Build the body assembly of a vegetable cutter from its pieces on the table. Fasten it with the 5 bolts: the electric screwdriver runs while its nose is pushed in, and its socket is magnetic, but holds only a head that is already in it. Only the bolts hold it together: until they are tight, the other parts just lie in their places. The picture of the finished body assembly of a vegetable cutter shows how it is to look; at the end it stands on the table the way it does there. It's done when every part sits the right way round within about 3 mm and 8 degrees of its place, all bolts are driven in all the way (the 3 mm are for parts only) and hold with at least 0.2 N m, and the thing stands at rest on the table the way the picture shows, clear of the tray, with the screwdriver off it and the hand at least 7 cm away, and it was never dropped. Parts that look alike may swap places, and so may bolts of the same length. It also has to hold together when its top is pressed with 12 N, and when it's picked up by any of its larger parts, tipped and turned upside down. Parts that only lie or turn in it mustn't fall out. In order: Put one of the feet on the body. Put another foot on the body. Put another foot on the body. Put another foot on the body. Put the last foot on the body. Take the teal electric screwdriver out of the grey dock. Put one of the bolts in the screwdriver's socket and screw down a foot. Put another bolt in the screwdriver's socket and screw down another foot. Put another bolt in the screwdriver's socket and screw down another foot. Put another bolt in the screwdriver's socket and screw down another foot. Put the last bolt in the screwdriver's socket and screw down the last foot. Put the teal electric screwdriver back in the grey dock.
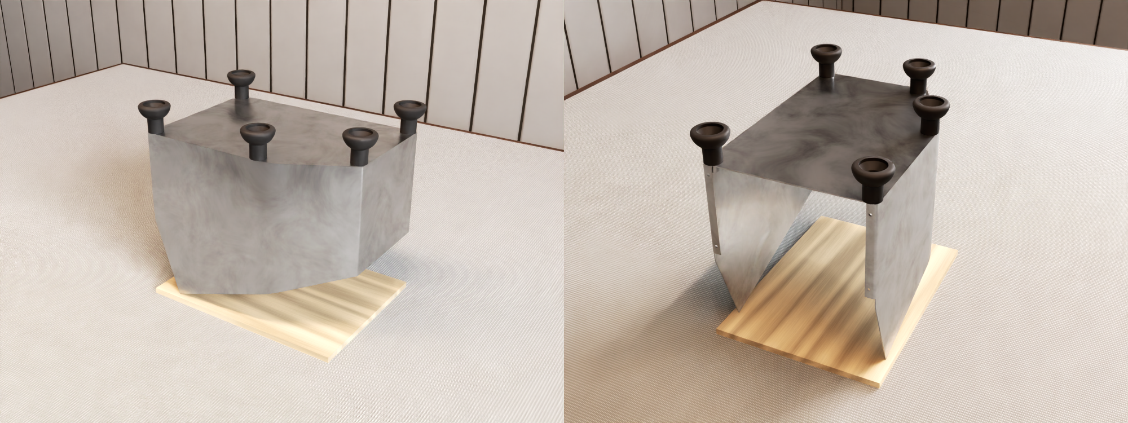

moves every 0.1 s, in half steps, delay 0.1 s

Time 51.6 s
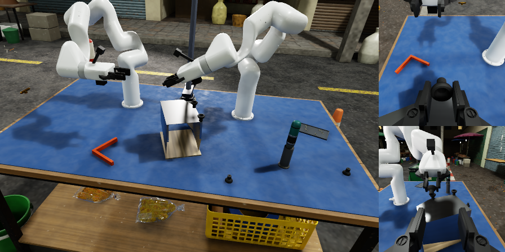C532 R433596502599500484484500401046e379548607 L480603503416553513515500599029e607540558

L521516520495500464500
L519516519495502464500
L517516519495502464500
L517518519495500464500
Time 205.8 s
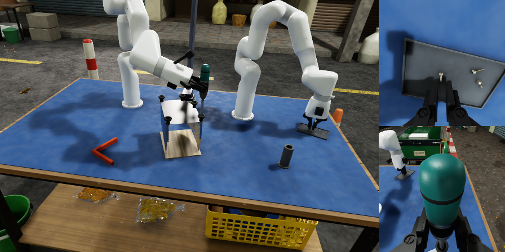C532 R514594471593535485484500401034e426537574 L664669527500600499595500468011e596537560

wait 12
L500502500500502500500
R498496500 L498508500500504500500
L498514500500506500500
R498496498 L498514500
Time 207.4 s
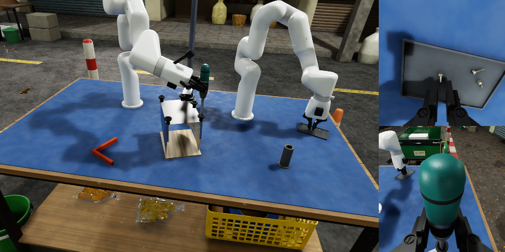C532 R514593471593534485484500401034e426537574 L663670527500600499594500466011e596537561

R498496498 L500510500
R500496500 L500508500
L498508500
L498506498e502500494
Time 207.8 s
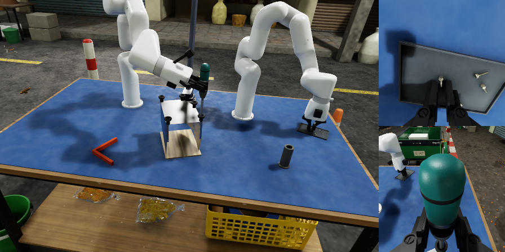C532 R514593471593534485484500401034e426537574 L663672527500600499594500465011e599538561

hold
L500504498
L500504500
hold
L500504500500500500494
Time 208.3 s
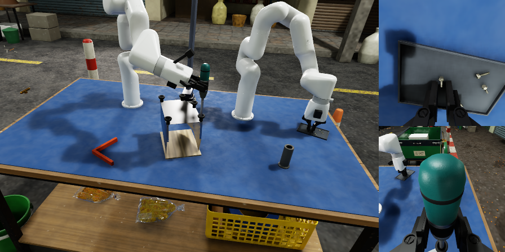C532 R514593471593534485484500401034e426537574 L663672527500600499594500465011e600538561

L500504500500500500494
L500504500498500500494
hold
hold
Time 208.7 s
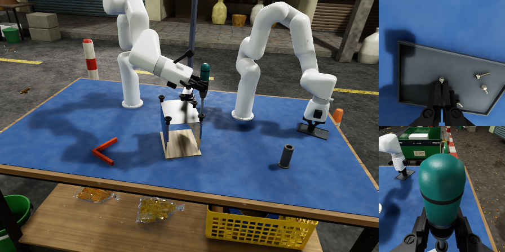C532 R514593471593534485484500401034e426537574 L663672527500600499594500465003e600538561

hold
hold
hold
hold
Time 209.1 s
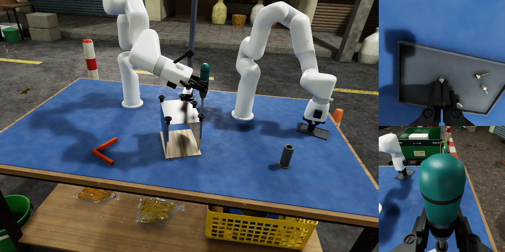C532 R514593471593534485484500401034e426537574 L663672527500600499594500465002e600538561

hold
hold
hold
hold
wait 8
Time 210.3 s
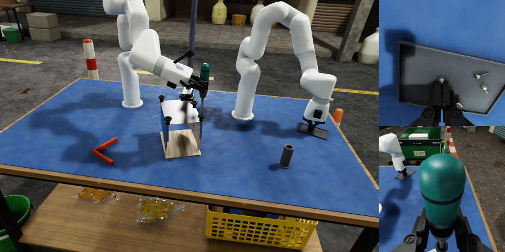C532 R514593471593534485484500401034e426537574 L663672527500600499594500465002e600538561

hold
hold
hold
hold
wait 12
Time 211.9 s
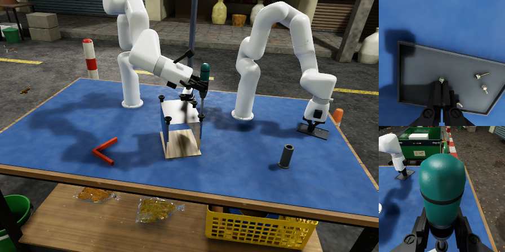C532 R514593471593534485484500401034e426537574 L663672527500600499594500465002e600538561

hold
hold
hold
hold
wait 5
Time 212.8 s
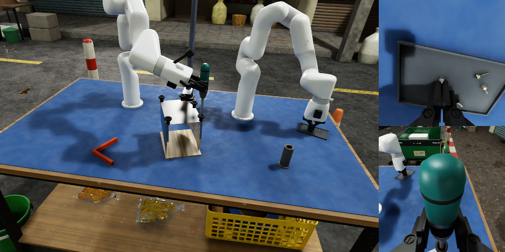C532 R514593471593534485484500401034e426537574 L663672527500600499594500465002e600538561

hold
hold
hold
hold
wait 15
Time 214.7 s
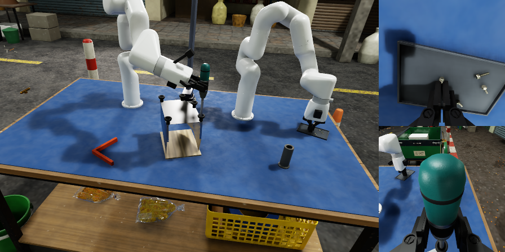C532 R514593471593534485484500401034e426537574 L663672527500600499594500465002e600538561

hold
hold
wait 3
R500500500 L498494500
R500502500 L498480500
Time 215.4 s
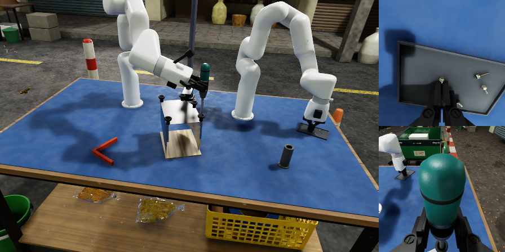C532 R514593471593534485484500401034e426537574 L663672527500600499594500465002e600538561

R500504500 L492458495498510502500
L479440490495526508500
R498502500 L461436481491544513500
L448446474487560517500
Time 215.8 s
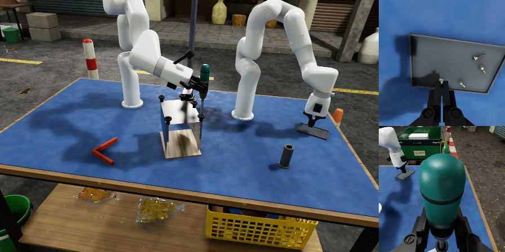C532 R514594471593535485484500401034e426537574 L660663526496600496588502453002e589536559

L438456469481568517500e446498500
L432462467479568516500
L430466465475568516500
R500498498 L428470465473566514500
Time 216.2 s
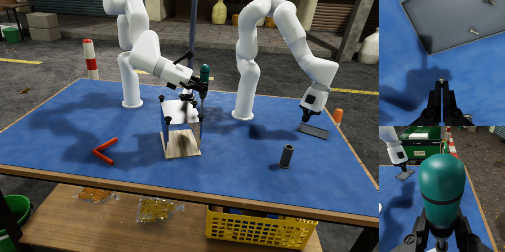C532 R514594471593535485484500401034e426537574 L646653519481597488555500416002e576536558

R502498500 L426474464471564514500
R502498502 L421476462467566512500
R502498504 L423478462463564509500
R498498504 L425478462461564509500e478504500
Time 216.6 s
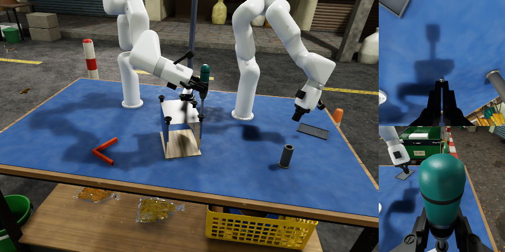C532 R514594471593535485484500401034e426537574 L630648511466592480509482402002e568536559

R496498502 L426480464459560509500
R494500496 L428480467457558507500
R498500494 L426480466454558505500e484504505
R502498494 L425480462452556504500
